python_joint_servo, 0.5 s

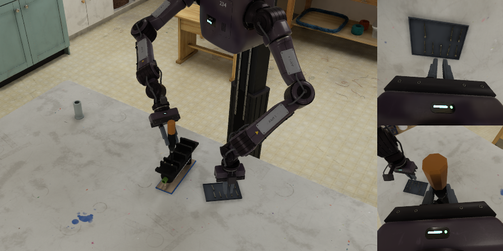R joints 56 12 -80 75 -34 -9 54, 517 192 241, 19 74 -65, 97 -25 0, 28. L joints 7 49 -24 77 -66 -36 141, 390 392 54, -1 -1 -100, -87 49 0, 12. Torso joints 889. Base. Camera 1302 1258 1332, -50 -62 -61, -78 62 1
right.servo_j([0.977, 0.207, -1.404, 1.305, -0.602, -0.153, 0.951])
right.gripper.move(0.028)
left.servo_j([0.127, 0.854, -0.417, 1.349, -1.157, -0.634, 2.469])
left.gripper.move(0.012)
torso.move(0.889)
base.move(0.000, 0.000, 0.000)

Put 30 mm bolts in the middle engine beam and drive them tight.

right.servo_j([0.953, 0.511, -1.374, 1.553, -0.627, -0.090, 0.944])
right.gripper.move(0.000)
left.servo_j([0.131, 0.833, -0.436, 1.307, -1.110, -0.632, 2.426])
